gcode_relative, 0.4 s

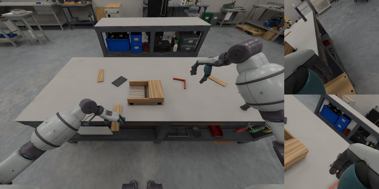R 678 -372 295, 0 1 -100, 96 26 0, 66, tips 21 15 153, 30 102 155, 6 101 154. L 468 198 14, 0 -1 -100, -5 100 -1, 63, tips 21 -13 154, 30 -97 155, 6 -95 155. Base. Head 0 50. Camera 178 0 705, 64 0 -77, 0 -100 0

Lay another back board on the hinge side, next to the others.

T1 G91 G1 X0.0 Y0.0 Z0.0 A0.0 B0.0 C0.0 S66.2
T2 G91 G1 X0.0 Y0.0 Z0.0 A0.0 B0.0 C0.0 S58.3
T2 M100 (thumb) 0.0 -0.7 0.0
T2 M100 (index) 0.0 5.6 0.0
T2 M100 (middle) 0.0 -2.3 0.0
